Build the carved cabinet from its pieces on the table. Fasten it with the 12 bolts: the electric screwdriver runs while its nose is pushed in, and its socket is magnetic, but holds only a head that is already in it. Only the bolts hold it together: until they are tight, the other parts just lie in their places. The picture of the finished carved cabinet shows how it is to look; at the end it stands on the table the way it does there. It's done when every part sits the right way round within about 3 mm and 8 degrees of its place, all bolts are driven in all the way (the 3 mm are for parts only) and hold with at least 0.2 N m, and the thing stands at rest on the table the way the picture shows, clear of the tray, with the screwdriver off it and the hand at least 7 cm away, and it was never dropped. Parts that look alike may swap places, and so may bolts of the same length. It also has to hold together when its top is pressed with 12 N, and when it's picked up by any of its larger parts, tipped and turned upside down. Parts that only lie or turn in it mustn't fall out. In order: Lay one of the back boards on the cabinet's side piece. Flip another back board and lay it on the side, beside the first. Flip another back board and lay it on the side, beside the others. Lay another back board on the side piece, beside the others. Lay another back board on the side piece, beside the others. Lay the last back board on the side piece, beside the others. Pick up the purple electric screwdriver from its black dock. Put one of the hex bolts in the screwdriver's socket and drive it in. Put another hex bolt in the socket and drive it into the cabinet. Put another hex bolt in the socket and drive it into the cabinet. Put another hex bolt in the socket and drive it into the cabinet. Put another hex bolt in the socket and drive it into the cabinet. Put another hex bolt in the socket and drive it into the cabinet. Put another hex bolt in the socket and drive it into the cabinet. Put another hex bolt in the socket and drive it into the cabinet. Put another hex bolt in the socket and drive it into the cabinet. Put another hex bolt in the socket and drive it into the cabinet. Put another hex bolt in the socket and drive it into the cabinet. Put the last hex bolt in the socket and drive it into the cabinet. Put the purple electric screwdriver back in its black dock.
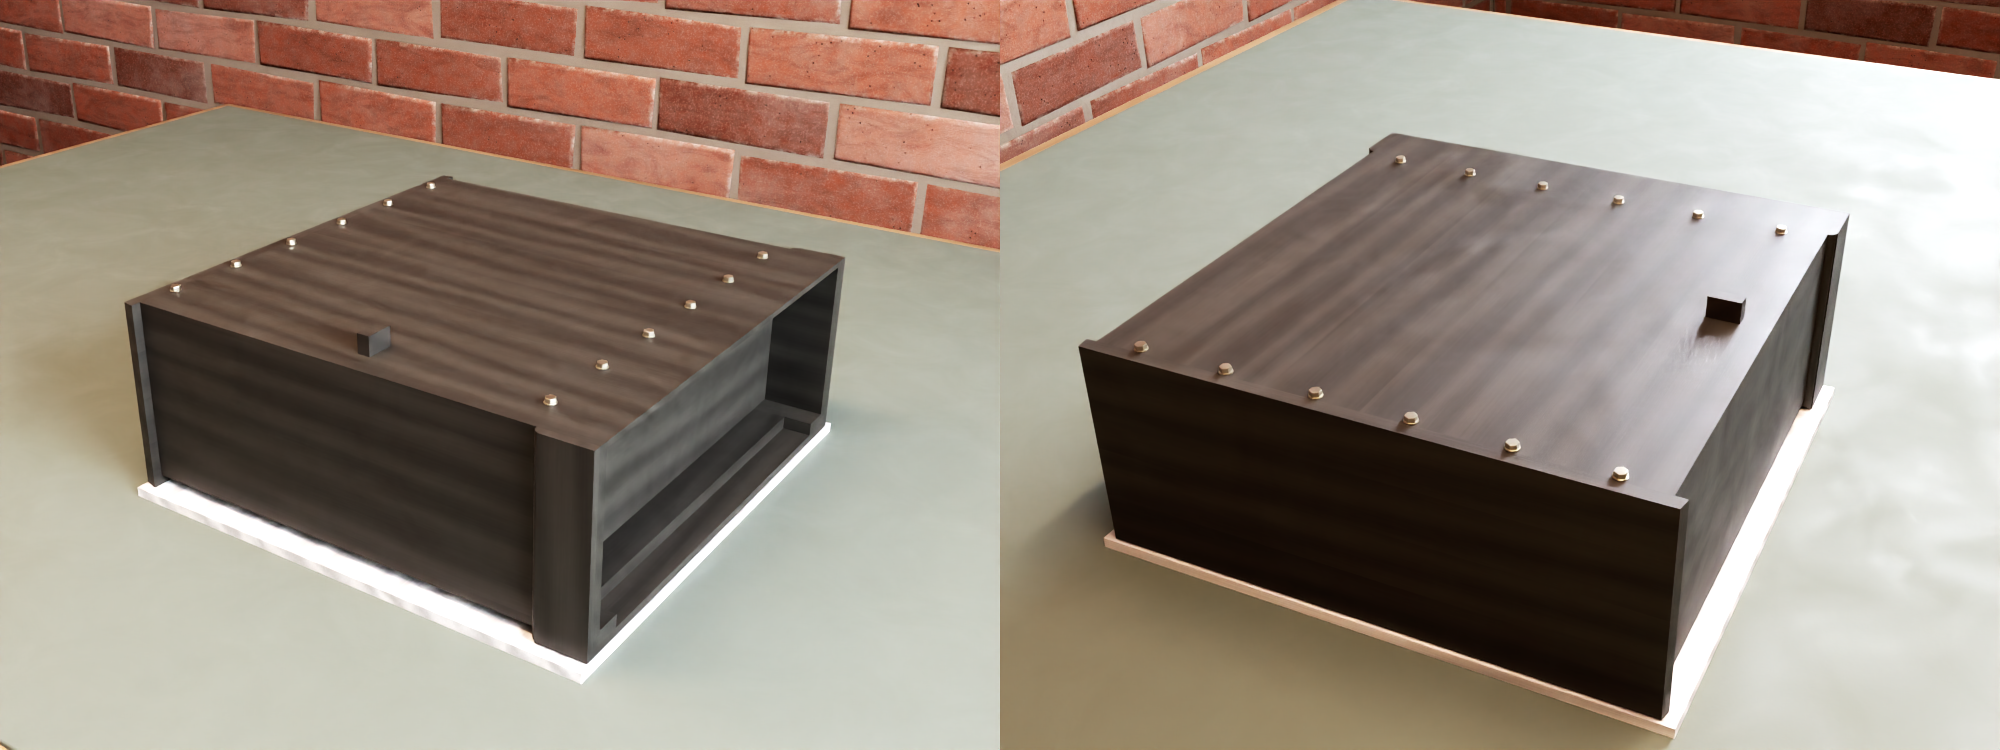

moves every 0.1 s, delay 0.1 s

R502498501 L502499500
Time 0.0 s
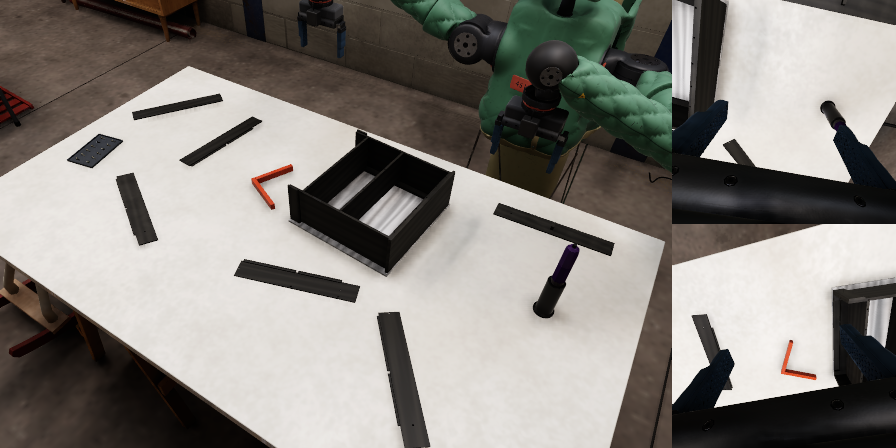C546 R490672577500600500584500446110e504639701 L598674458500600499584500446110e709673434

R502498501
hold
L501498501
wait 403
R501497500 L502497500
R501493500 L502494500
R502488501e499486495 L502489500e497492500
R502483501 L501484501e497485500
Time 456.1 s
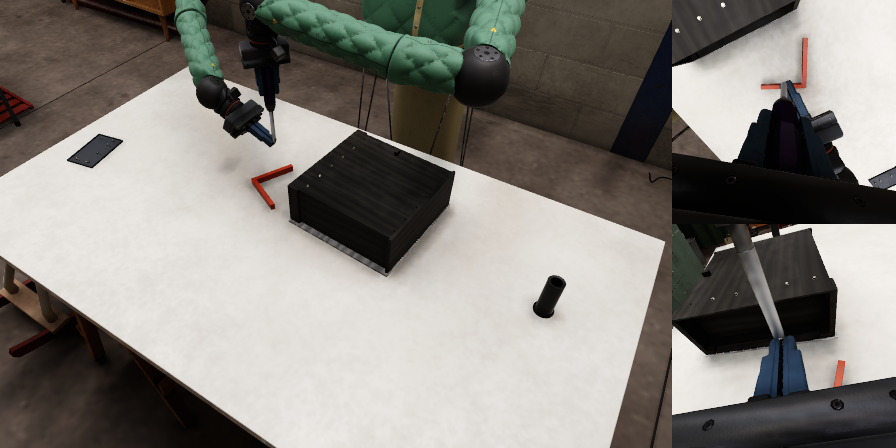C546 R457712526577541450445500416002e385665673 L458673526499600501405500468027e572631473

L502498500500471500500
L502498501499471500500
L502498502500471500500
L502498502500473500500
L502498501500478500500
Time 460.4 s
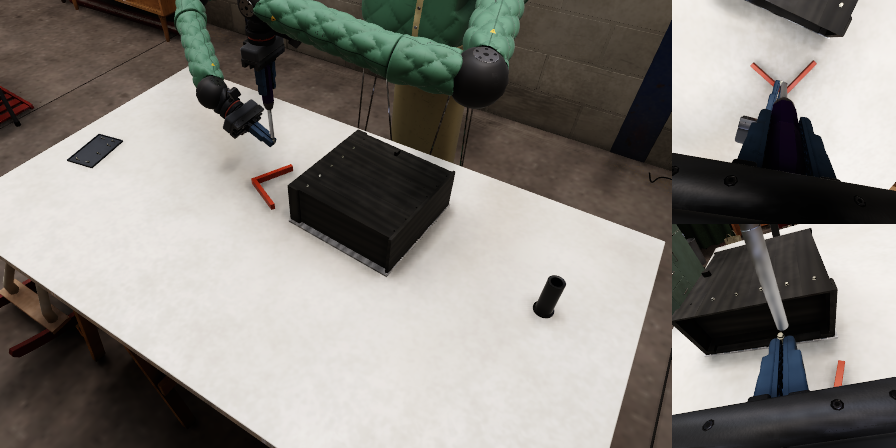C546 R457712526577541450445500416002e385665673 L457671525499600500451500413027e572631473

L503502502
hold
L501499501
L500500501
hold
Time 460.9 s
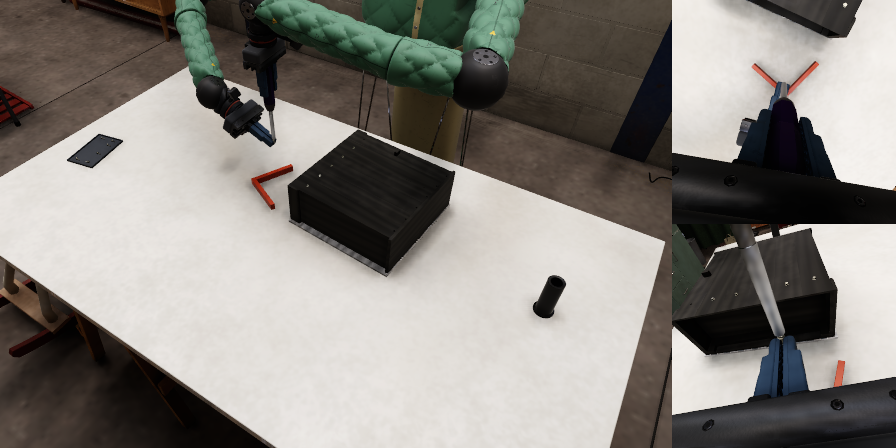C546 R457712526577541450445500416002e385665673 L458673525499600500451500413027e572632473

hold
hold
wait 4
L502498500500507500500e498499501
L502498500500516500500
L501498500500523501500
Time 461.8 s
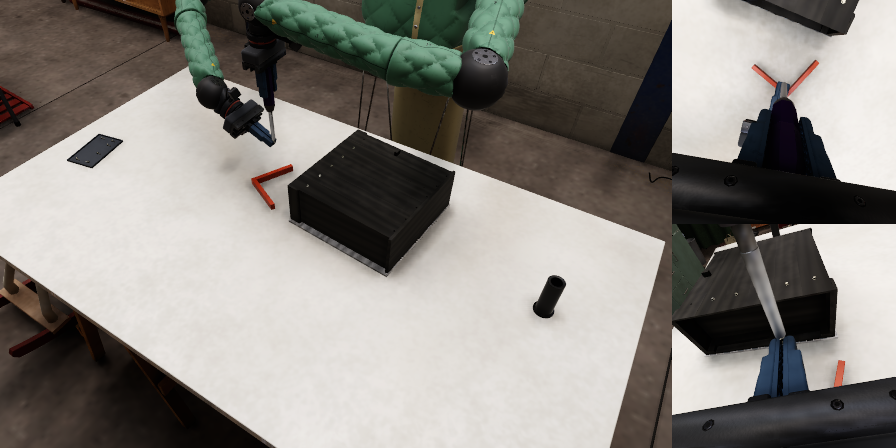C546 R457712526577541450445500416002e385665673 L458673525500600500446500416027e572632473

L501499501500528500500
L501498500500529500500
L501498501499529501500
L502497500500529501500
L502497500500529501500e497497500
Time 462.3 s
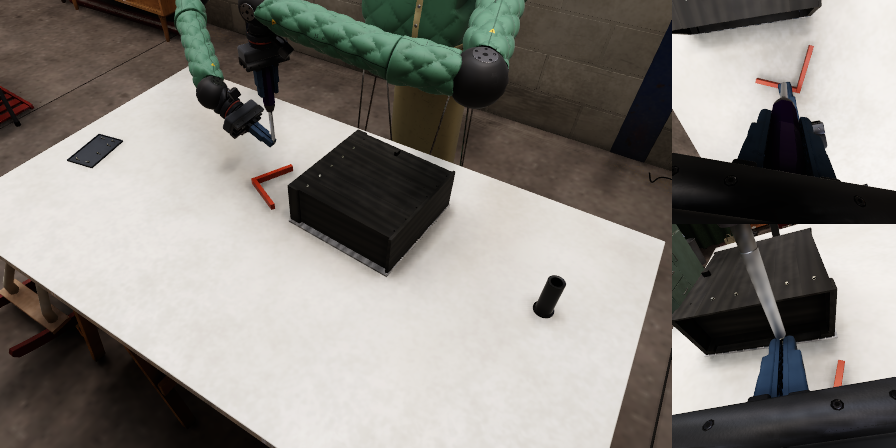C546 R457712526577541450445500416002e385665673 L457674525500600500412500452027e572631473

L501497500500529501500
L501498501499530500500
L501497501500527500500
L502499501500526500500
L502499500500518500500
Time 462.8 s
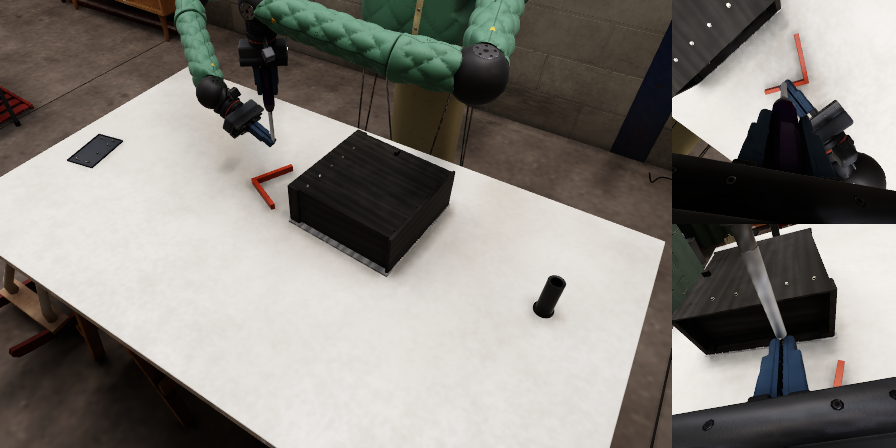C546 R457712526576541450445500416002e384666673 L457673525500600500400500496027e572629473

hold
hold
hold
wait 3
L502498500500495500500
L502498500500486500500
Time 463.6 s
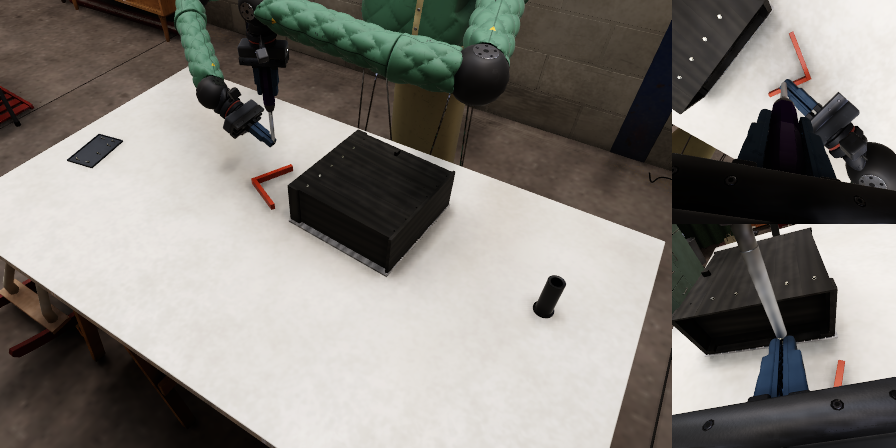C546 R457712526576541450445500416002e384666673 L457673525500600500401500512027e572630473

L502499501500477501500
L502499501500473501500
L502499501500471500500
L501499501500471500500
L501499501500471500500e496503502
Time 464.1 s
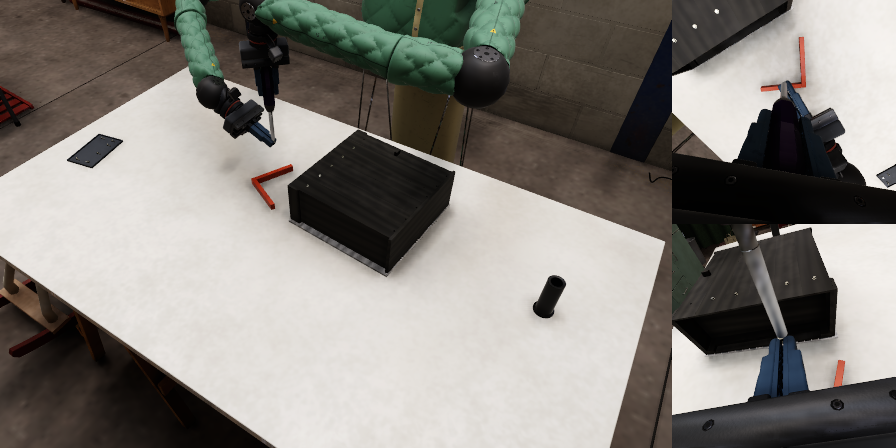C546 R457712526576541450445500416002e384666673 L458673525499600500403499474027e572631473

L502499500500470500500
L502499500500470500500
L502500501500471500500
L502498501500472500500
L502498501501474501500e497504501
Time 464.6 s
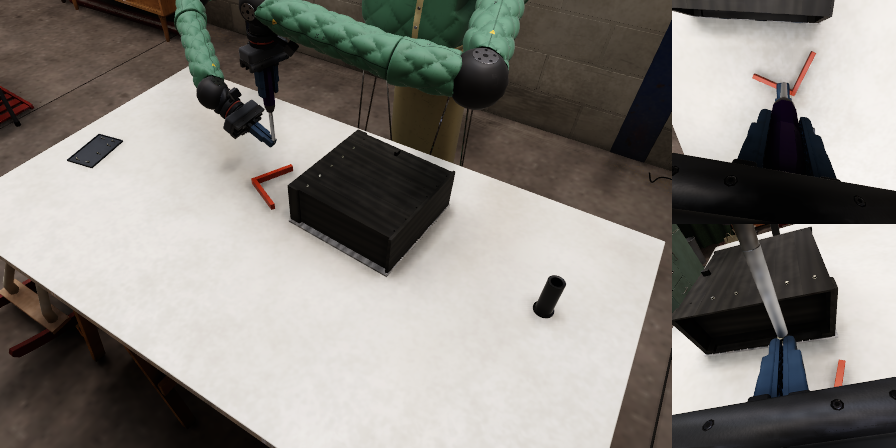C546 R458713526576541450445500416002e385665673 L458674525500600499429499429027e572632473

L502498501501480501500
hold
L501497501500497500500
hold
hold
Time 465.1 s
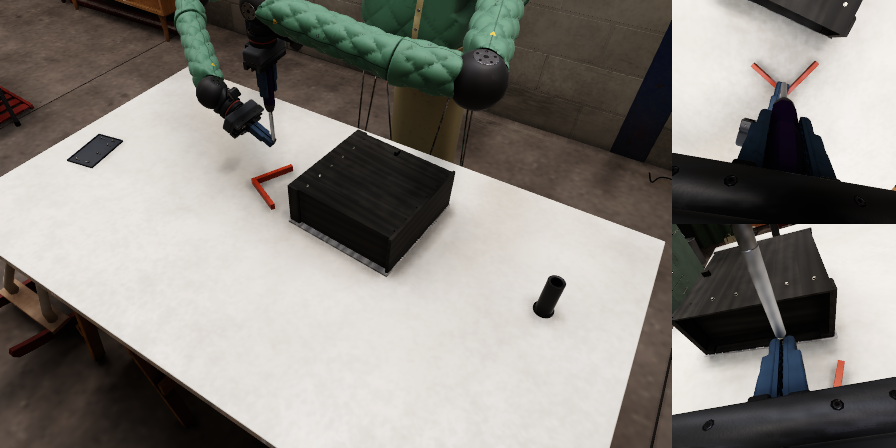C546 R457712526576541450445500416002e384666674 L458673525499600500452499412027e572632473

hold
hold
L501498500500503500500
L501498501500512500500
L501498501500521500500
L502498500500526501500
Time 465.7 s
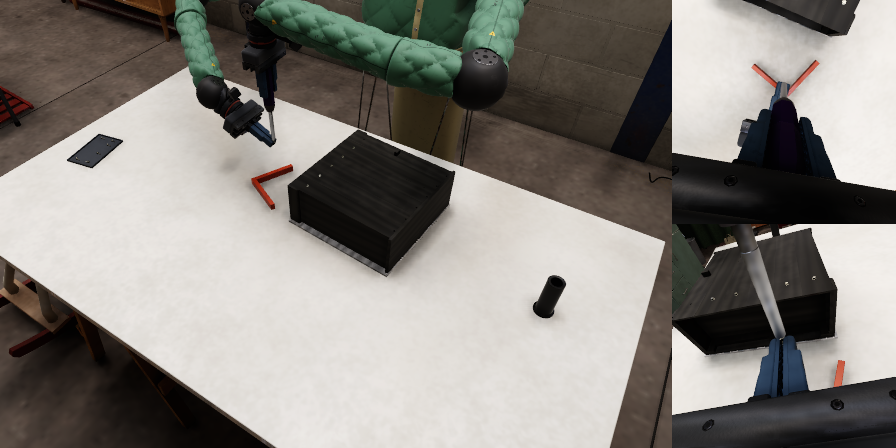C546 R457712526576541450445500416002e384666673 L458674525500600500446500416027e572632473

L502498500500528501500
L502498500500529500500e497498501
L501498501499529500500
L501498500500529500500
L501499500500529500500
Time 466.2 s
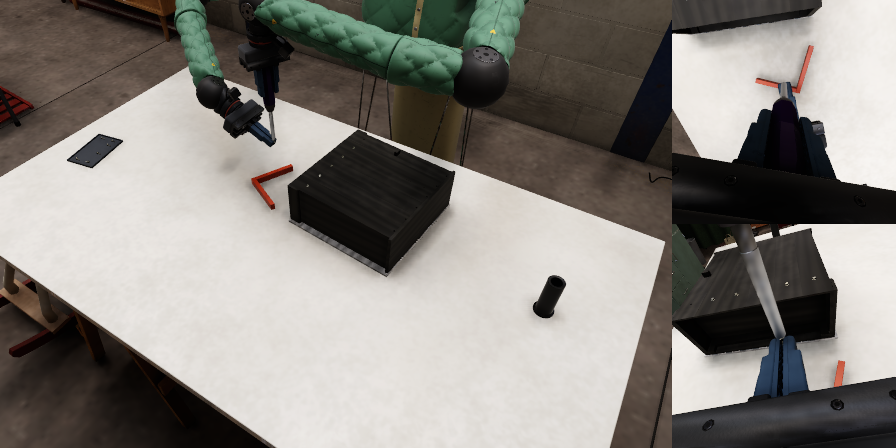C546 R457712526576541450445500416002e384666673 L458673525499600500412500452027e572631473

L501498500500529501500
L501498501499529501500
L501498501499527501500
L501498501500523501500
L501499500500513501500
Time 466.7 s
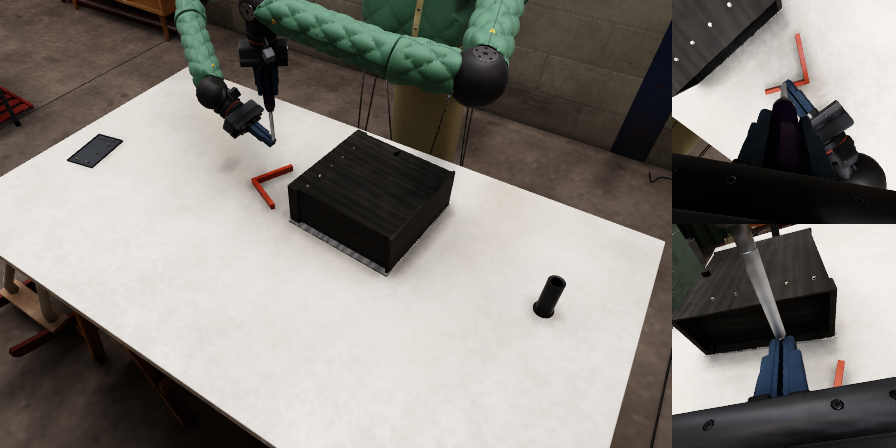C546 R457712526576541450445500416002e384666673 L457674525500600500400500496027e571631473

hold
hold
L502498501
hold
hold
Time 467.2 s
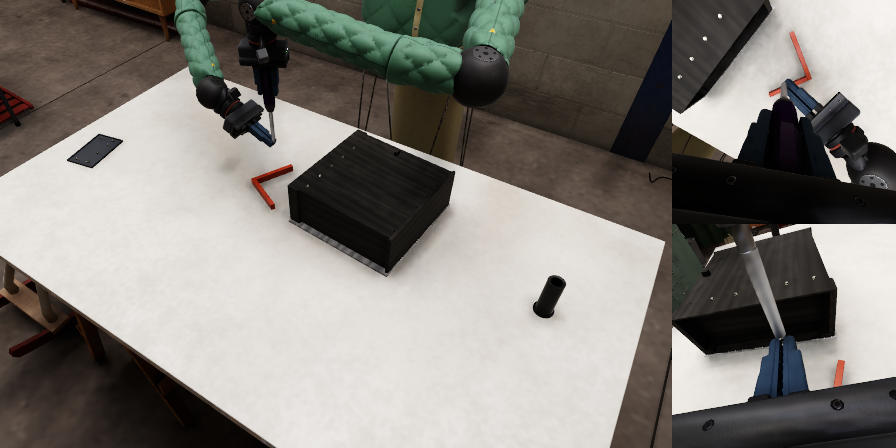C546 R457712526576541450445500416002e384666673 L457674525500600500401500512027e572631473

hold
L500498500
L500497500
Le497499501
L501498500500499501500
L502499500500492500500
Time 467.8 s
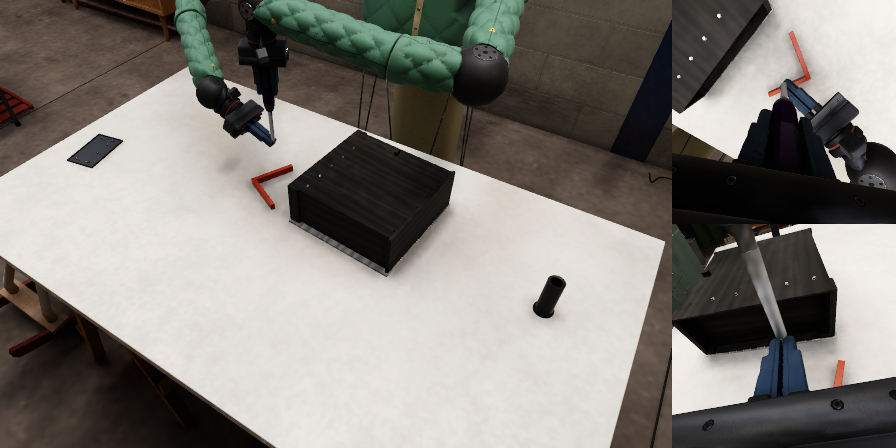C546 R457712526577541450445500416002e384666673 L457673525500600500401499512027e571630473

L502499500500482500500
L502499500500475500500
L502499500500472500500
L502498500500471500500
L502498500500471500500e497502501
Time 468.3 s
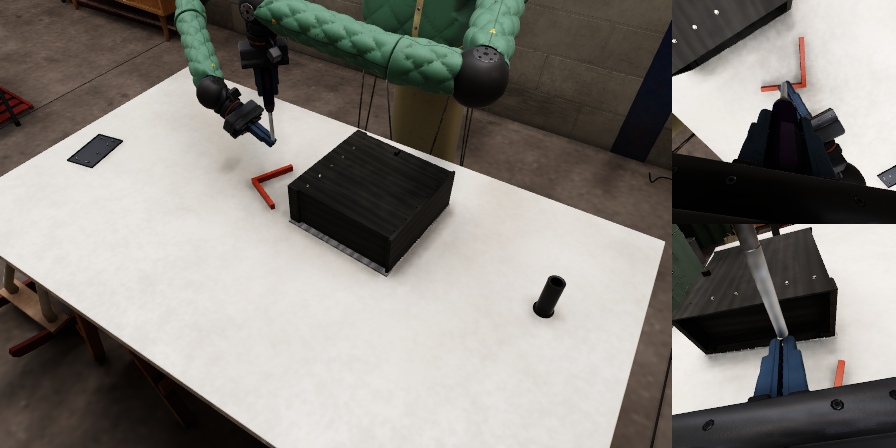C546 R457712526576541450445500416002e384666673 L457674525499600500403499475027e572631473

L502498501500471500500
L501498501500471500500
L501498502500471500500
L502498501500471501500
L502498501500472501500
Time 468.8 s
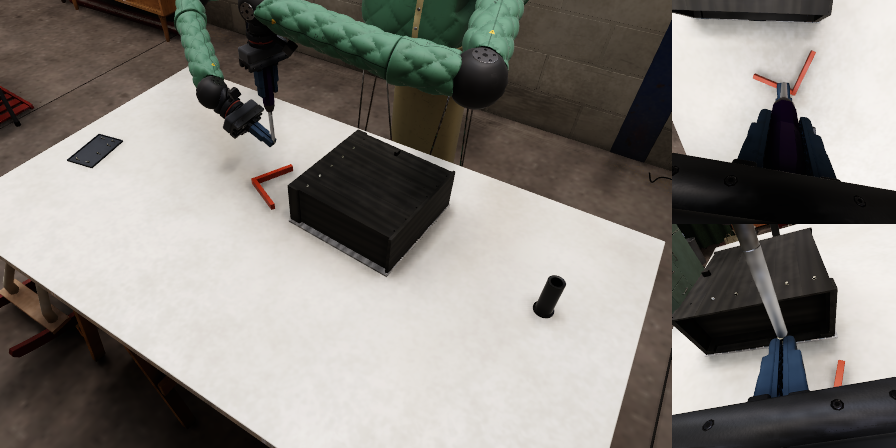C546 R457712526576541450445500416002e384666673 L457673525500600500428500430027e571632473

L501498500500475500500e497503501
L501498501500484500500
hold
hold
hold
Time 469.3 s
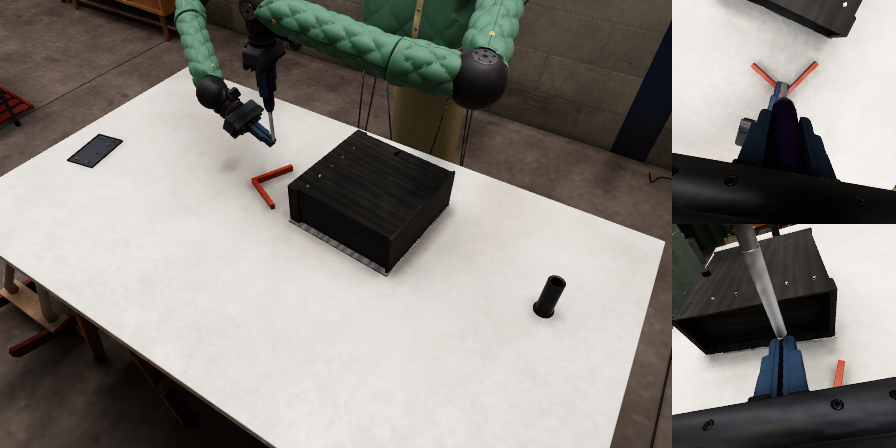C546 R457712526576541450445500416002e384666673 L458673525499600500452499413027e571632473

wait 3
L501497500
L500494498
L499491496
L498490495
L498491495
L499494496
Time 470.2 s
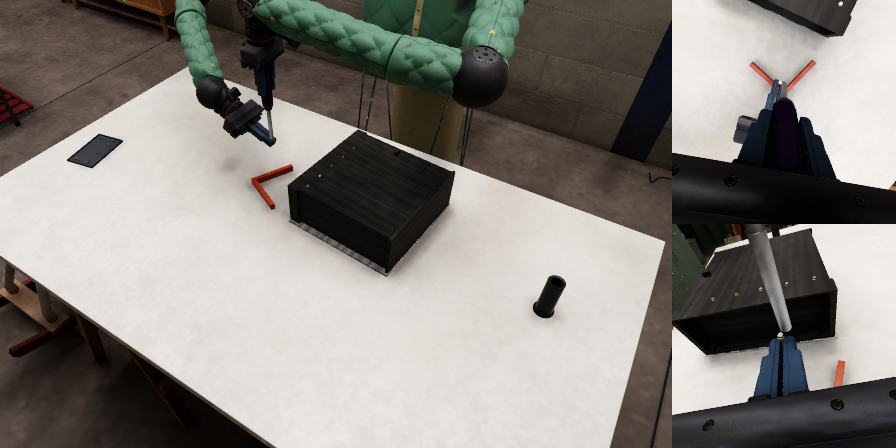C546 R457712526577541450445500416002e384666674 L457671524499600500451499413027e571631473

hold
hold
hold
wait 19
L504499504
L506502508
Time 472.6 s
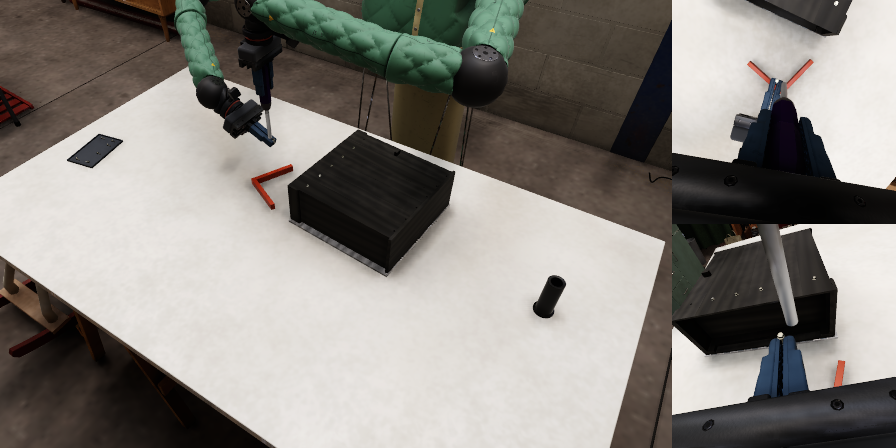C546 R457712526577541450445500416002e384666674 L456670523499600500451499413027e571630473

L506503508
L505503505
L504501502
L502500501
L501500501
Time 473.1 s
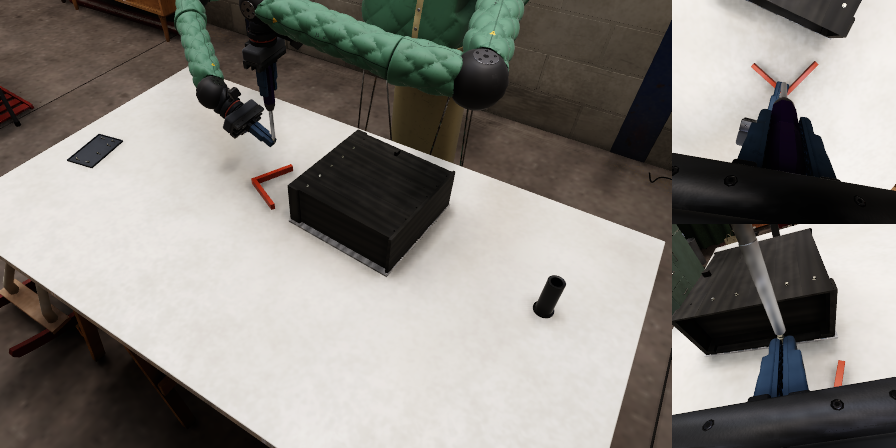C546 R457712526577541450445500416002e384666674 L458673525499600500451499413027e572632473

L501500502
hold
L501498501
hold
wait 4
L502498500500495500500
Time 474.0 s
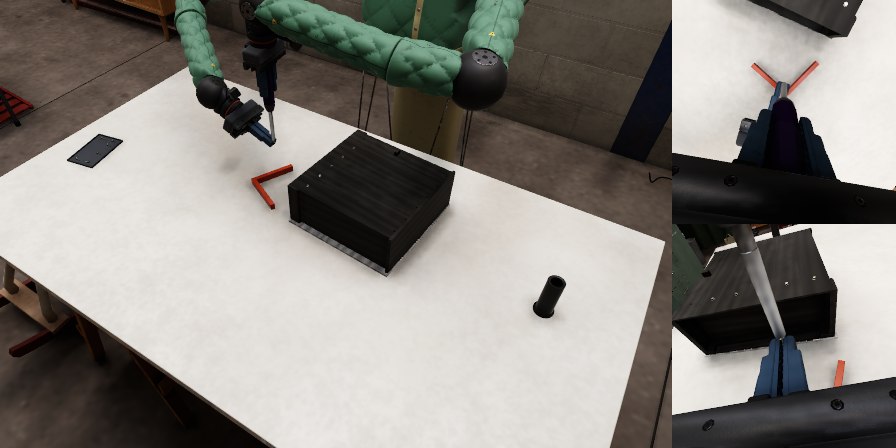C546 R457712526577541450445500416002e384666674 L458673526499600500451499413027e571633473

L502498500500486500500
L502498500500477500500
L501498501500472500500e497503501
L501498501500471500500
L501498501500471500500
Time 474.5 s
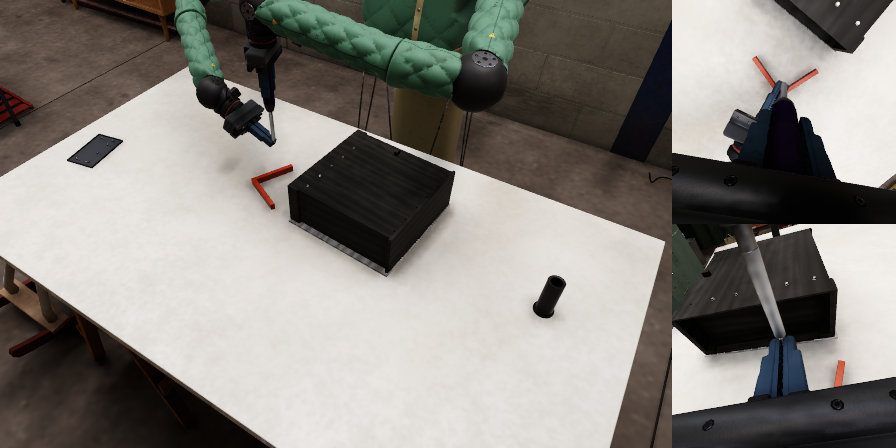C546 R457712526577541450445500416002e384666673 L458674525499600500478500402027e572633473

L501498501500471500500
L502498501500471500500
L502498500500471500500e498504501
L502498500501471500500
L502498501500471500500
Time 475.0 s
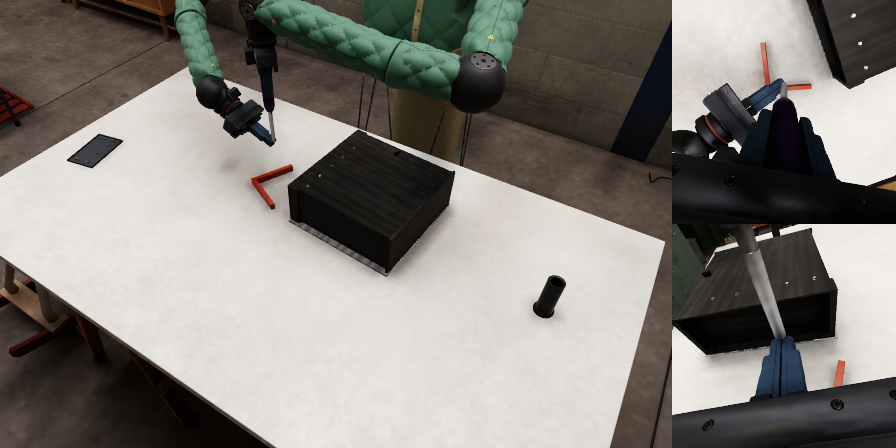C546 R457712526577541450446500416001e384666673 L458674526500600499528499404027e571634473

L502498501500474500500
L502498501500481500500
L502498501501490500500
hold
hold
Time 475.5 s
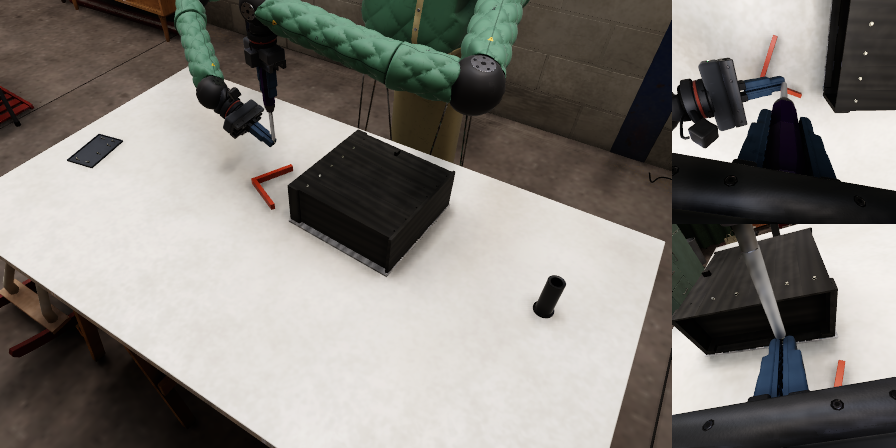C546 R457712526577541450446500416002e384666673 L458674526500600499563500422027e571636473

hold
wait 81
L501497500
L501494499
L500491497
L499489494
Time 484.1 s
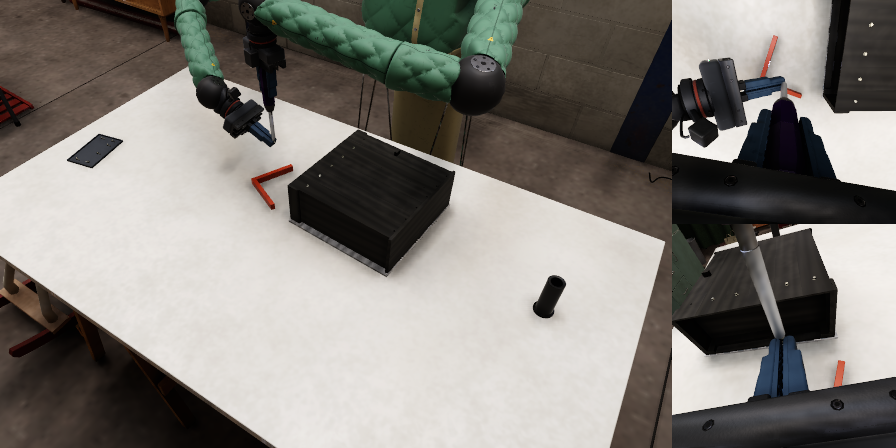C546 R457712526577541450445500416002e384666674 L458673526500600500563500422027e571636474

L499491494
L500494496
hold
hold
hold
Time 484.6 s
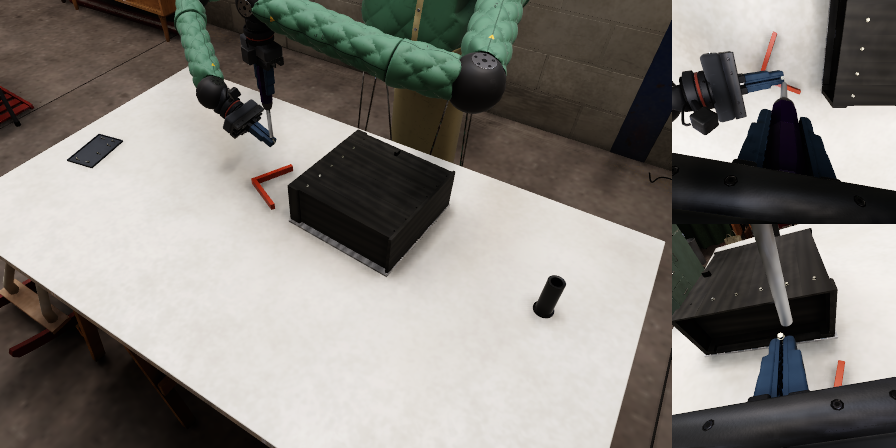C546 R457712526577541450445500416002e384666674 L457670523500600500563500422027e571634473

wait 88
R501499501501500501500
R501499501502500504500
R501499501504500507500
R501498501505500508500
R501498502504500507500
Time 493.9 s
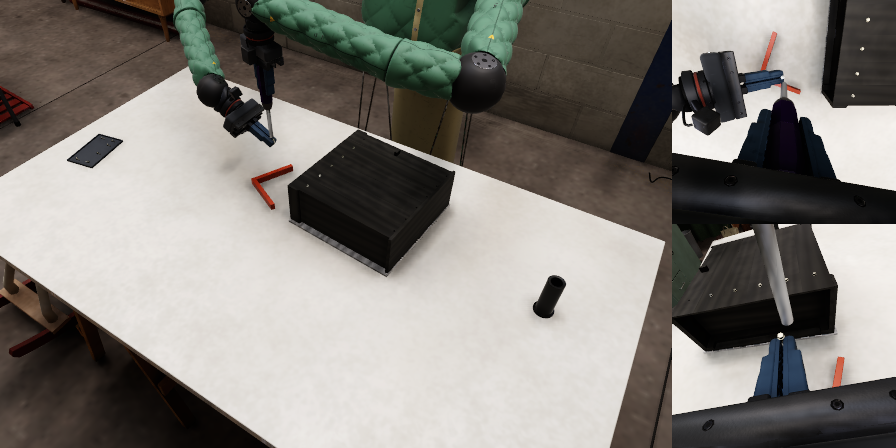C546 R457713526575546451445500416002e383664672 L457670523500600500563500422027e571634473

hold
hold
hold
hold
hold
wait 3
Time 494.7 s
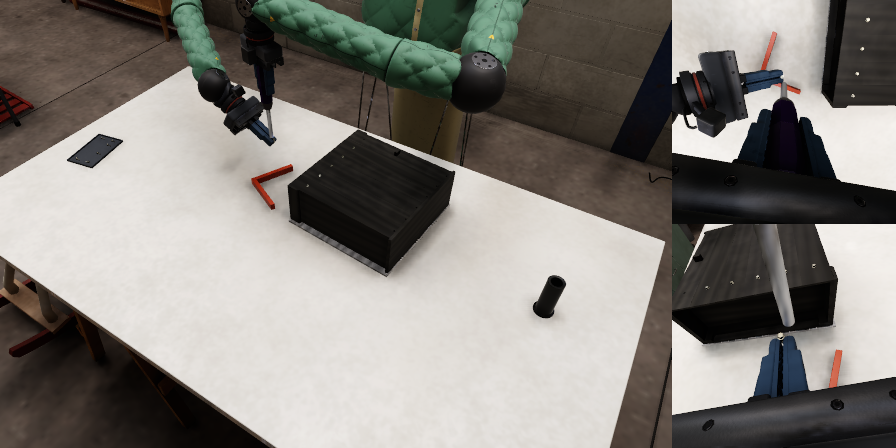C546 R457712526572552453445500416002e382660671 L457670523500600500563500422027e571634473

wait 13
L502498501
L503500504
L505502507
L505504507e498502501
L504503505
R501498500 L503501502
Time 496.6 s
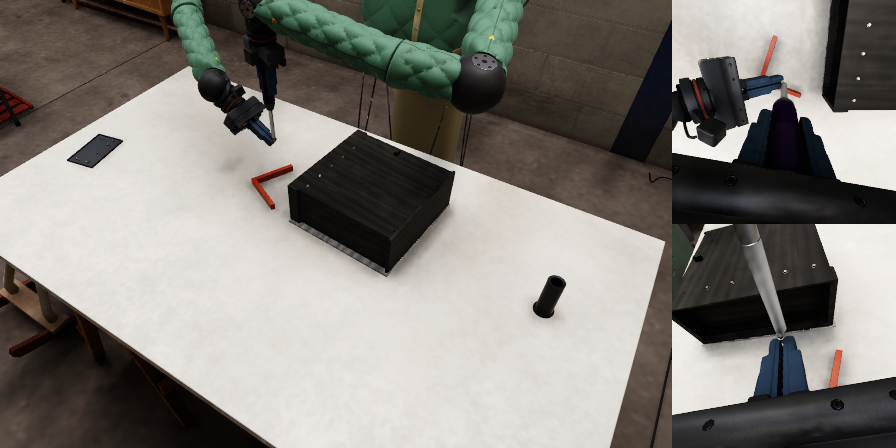C546 R457712526572552453445500416002e382660671 L458672525500600500563500422027e571635473

L502500501
L501500501
L500500501
L501500501
hold
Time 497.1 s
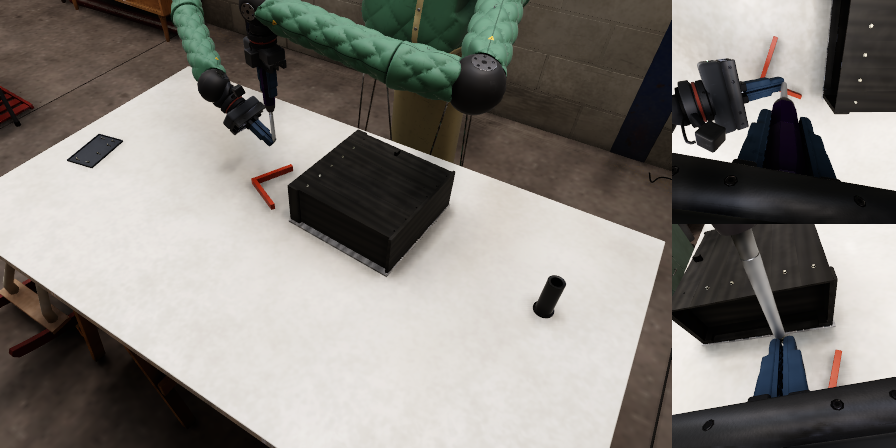C546 R457712526572552453445500416002e382660671 L458673526500600500563500422027e571635473

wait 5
L501498500
L501496500
L501497501
L501499501
L501501501499506500500
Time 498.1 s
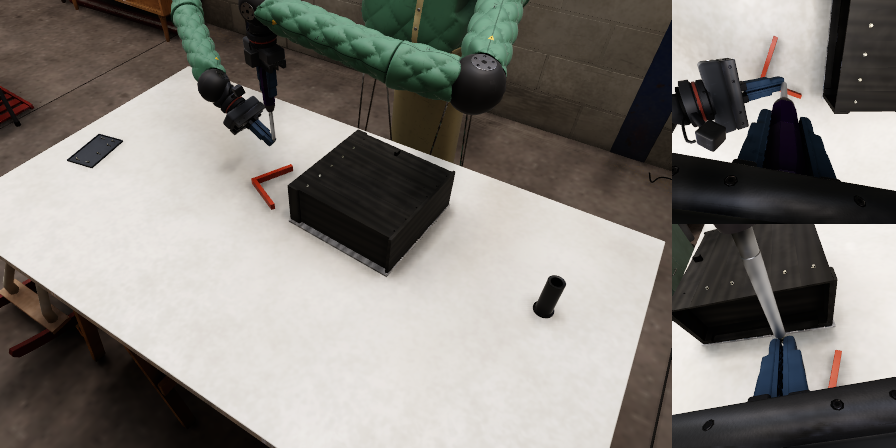C546 R457712526572552453445500416002e382660671 L458673526500600500563500422027e571635473

L501500501499515501500
L501499501500523500500
L501498500500528500500
L501498500500530501500
L502498500500529501500
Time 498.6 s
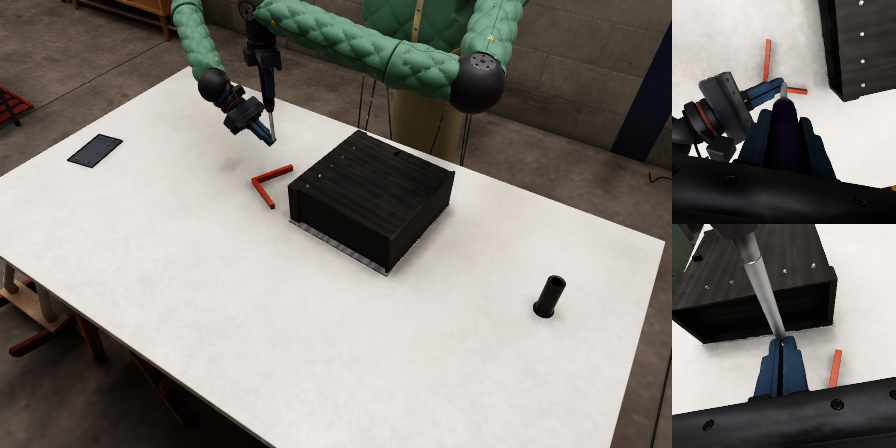C546 R457712526572552453445500416002e382660671 L457674526500600500538500407027e571635474

L502499500500529501500
L502498501500529500500e497497501
L501497501500529500500
L501497501499529500500
L502498501500528501500
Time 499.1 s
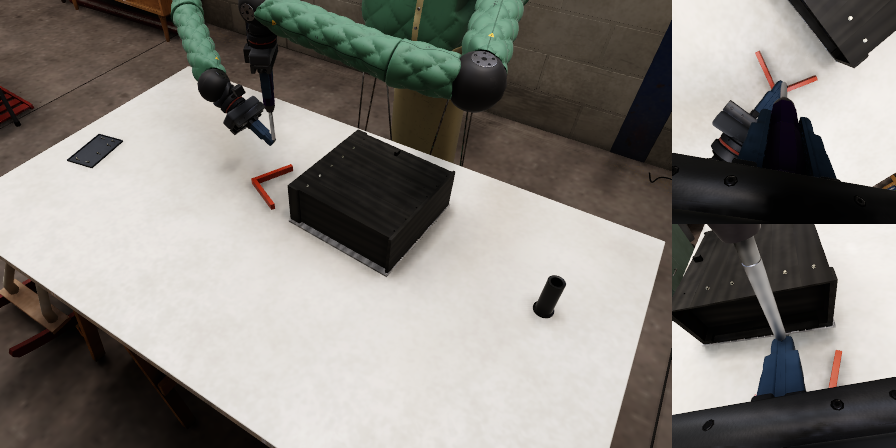C546 R457712526572552453445500416000e382659671 L458674526500600500487500401027e571633473

L502497500500526501500
L501497500500519501500
L501498501499509500500
hold
hold
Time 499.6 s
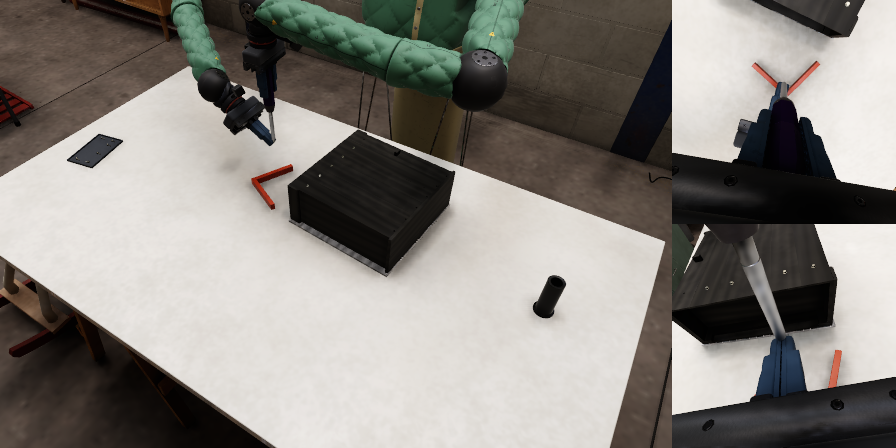C546 R457712526572552453445500416000e382660671 L458674526499600500452500413027e571633473

hold
hold
hold
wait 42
R502499501500500500514
R502499501500500500507
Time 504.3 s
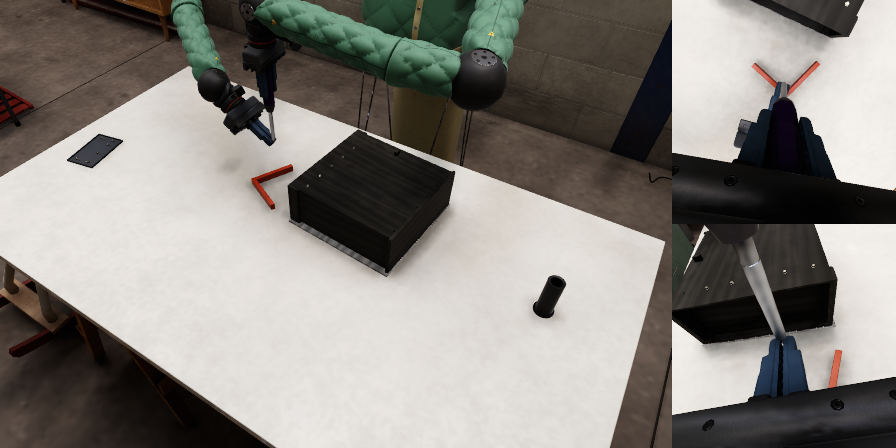C546 R457712526572552453445500416002e382660671 L458674526500600500452500412027e571633473

hold
R501498500
hold
hold
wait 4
R498499503 L502493500
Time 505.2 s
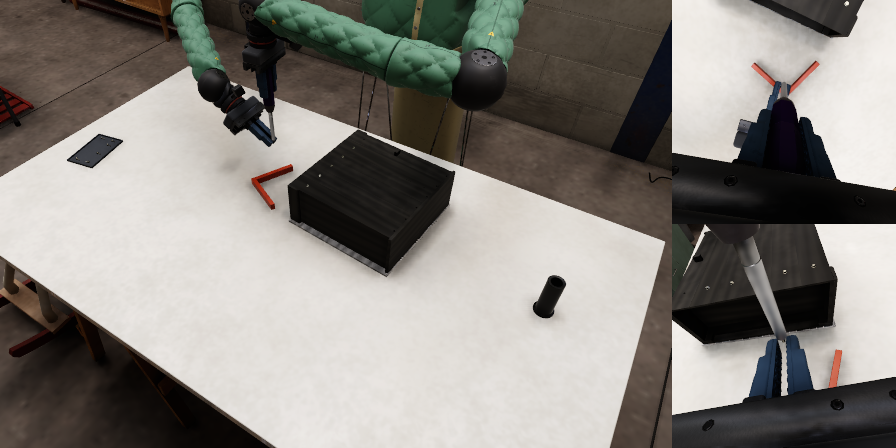C546 R457712526572552453445500416007e382660671 L458674526499600500452499412027e571633473

R490501507 L502485500
R481503511 L509481502
R472503513 L524486507
R465504514502501500500 L539494510e525501492
R460504514505503499500e499496513 L548500511
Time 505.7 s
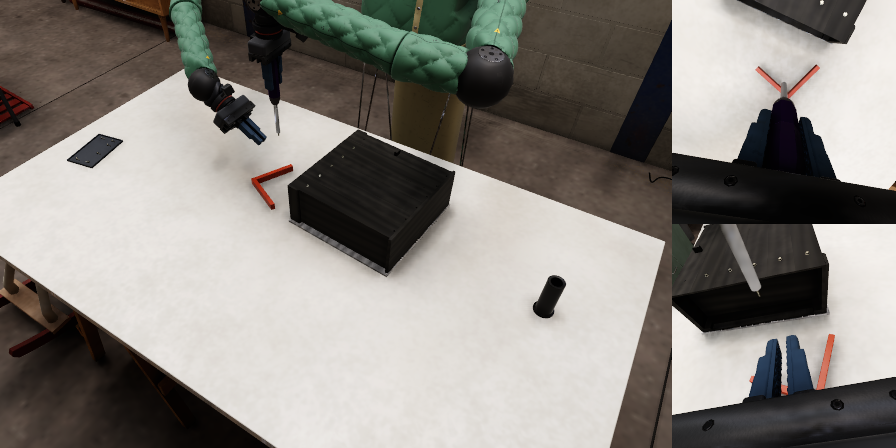C546 R448714531572552453445500416007e383659677 L463669527499600499452499413027e574630472

R458504514510506497500 L551502512
R459502511517511494500 L552503513
R463505510522514493500 L552506515
R463503510524516493500 L553505515
R464503510523517494500 L552504513
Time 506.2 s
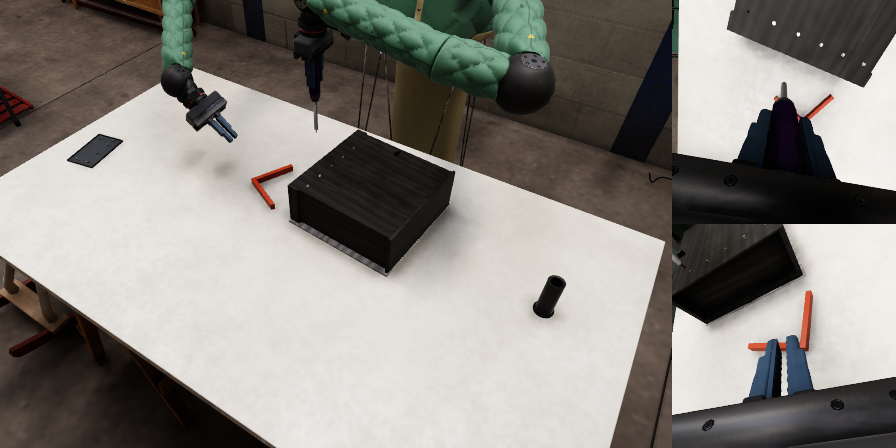C546 R427717537569557456434526430007e382654684 L489671534499600499452499413027e593632468

R463505511524518494500 L554506512
R464505510523518494500e497489495 L551508512
R465505509522518494500 L544509510
R463504508522519494500 L535509508
R462506508522519494500 L526511507
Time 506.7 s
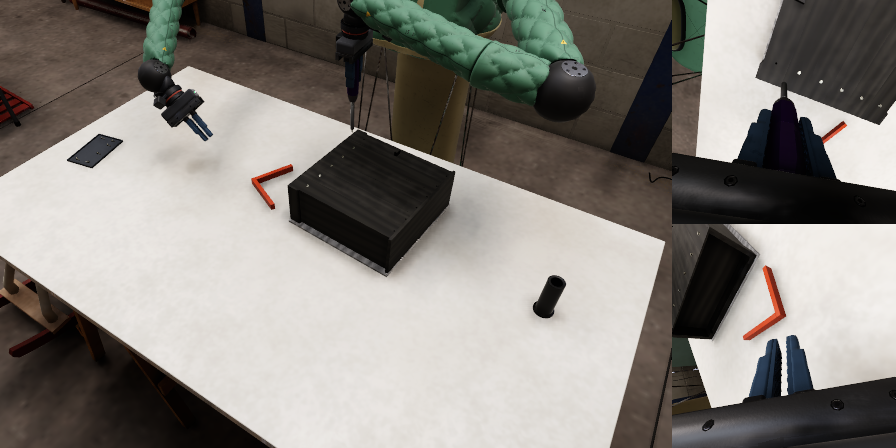C546 R408719542563567460422555470007e380647686 L513676539499600499452499413027e612635467

R463507508521520495500 L516509506
R463507508521520496500
R464505508520520496500 L502499501
R463504508520521496500
R464504509520522496500
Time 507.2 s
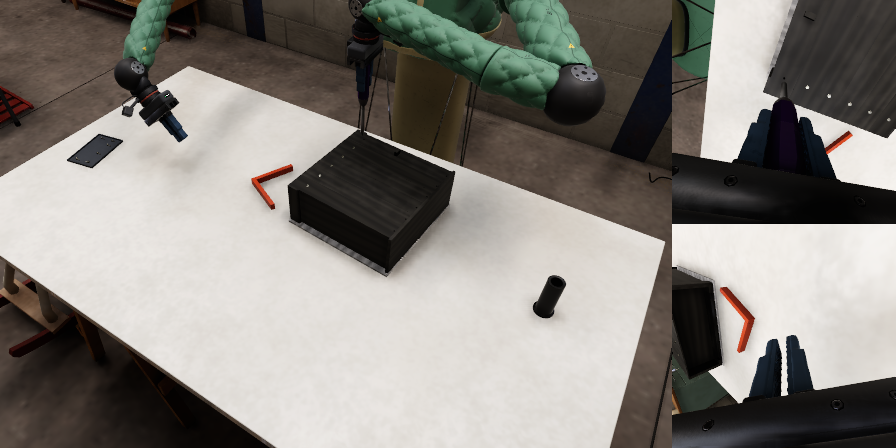C546 R388723546557575465427565521007e380643685 L518679541499600500452499412027e618638467

R463503509520522497500e497494486
R463504508519522497500
R461504507519523497500
R461505508519524497500
R462506510518523498500
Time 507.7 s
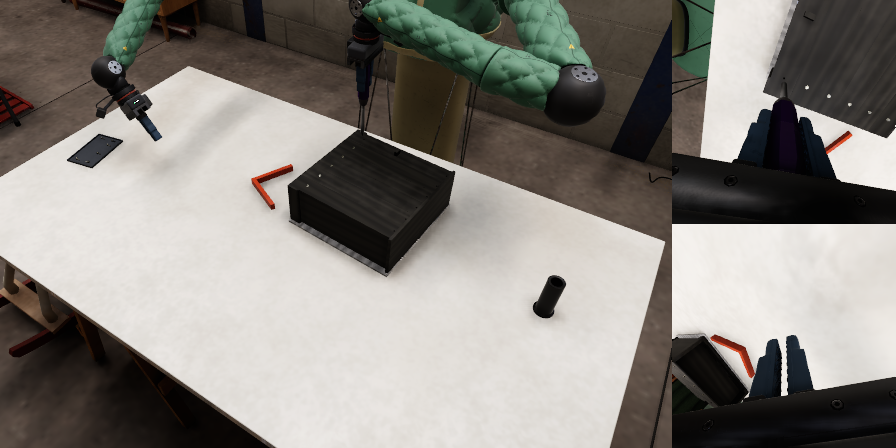C546 R368726550549582471450554567007e379640682 L518679541499600500452499412027e618638467

R464506511517523499500
R463506513517524499500
R464506512516525499500e499498480
R464507510516525499500
R464506508515525500500
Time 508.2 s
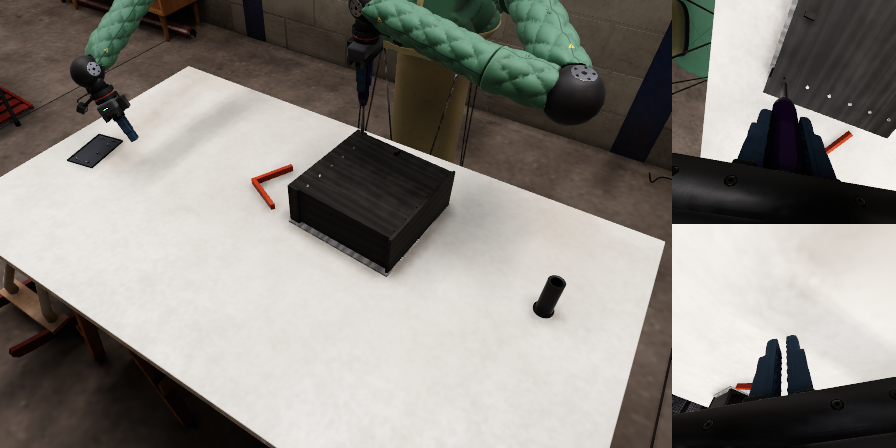C546 R348731556542588477487531594007e378638677 L518679541499600500452499412027e618638467

R463509508515525500500 L502499500501500500500
R462508508515526501500
R465509507514525501500
R466510508512522501500
R467512509508515501500
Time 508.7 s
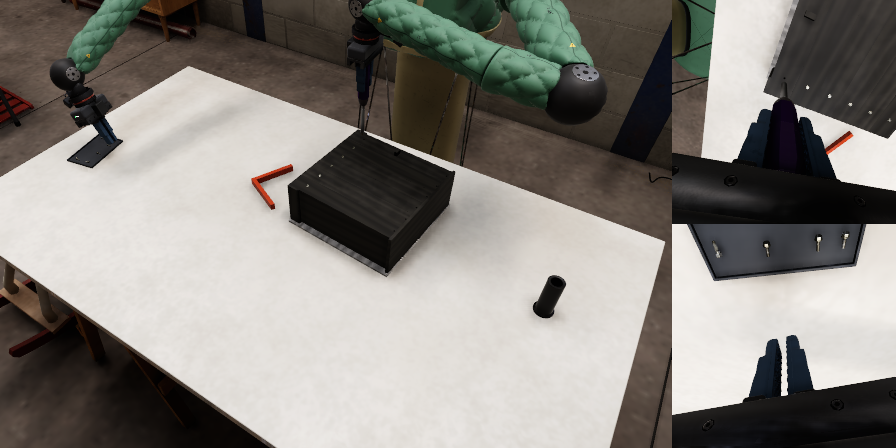C546 R329736560533593484531506595007e378638669 L518679541500600500452500413027e619638467

R471513508505509501500
R478515506
R487513503
R495505502500500501500
R500499501
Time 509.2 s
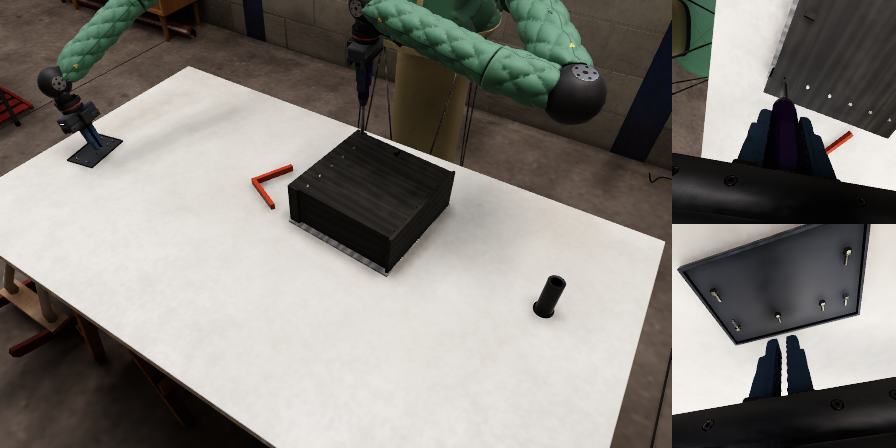C546 R317744563531594486541500591007e379642659 L518679541500600500452500413027e619638467

R501497501
hold
hold
hold
L501499501
hold
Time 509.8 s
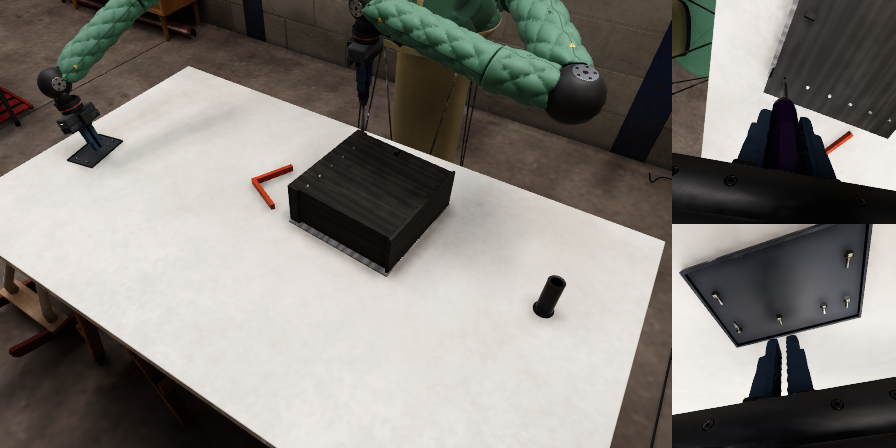C546 R317744563531594486542500591007e379643659 L518679541500600500452500412027e619638467

hold
hold
hold
hold
hold
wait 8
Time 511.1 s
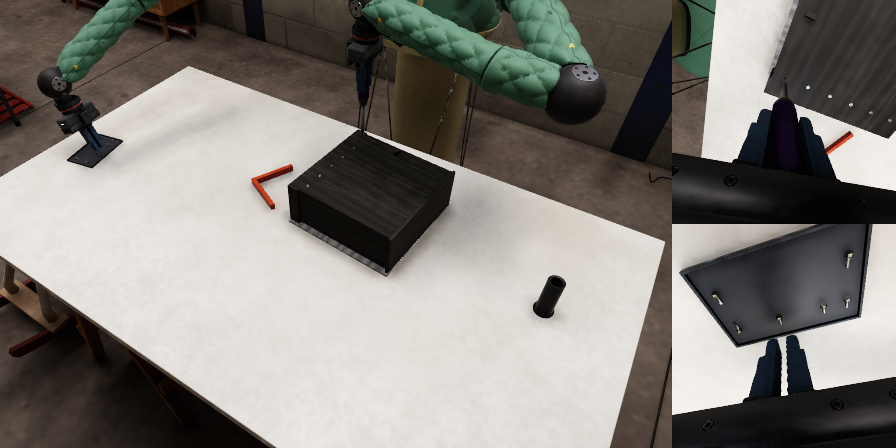C546 R317744563531594486542500591007e379643659 L518679541499600500452500412027e619638467

hold
R501501501500499500500 L503500499
R500507503500496500500 L505503497
R500511502500496500500 L505504497
R500511501 L504503499
R501508500500499501500
R502504501 L502500501
